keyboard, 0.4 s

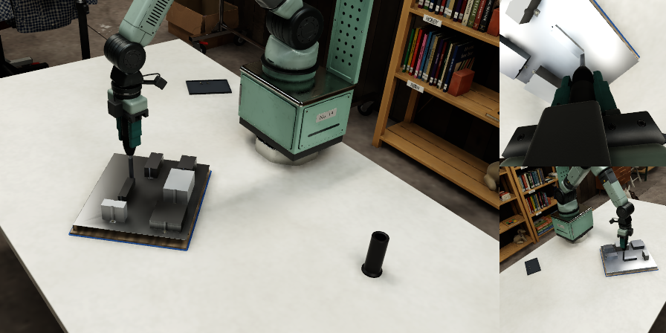R -242 764 1199, 0 100 0, -73 0 69, 33. Camera 1687, 4 57 82, 100 -7 0

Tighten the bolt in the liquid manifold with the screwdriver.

> a1 f2 w1 x33
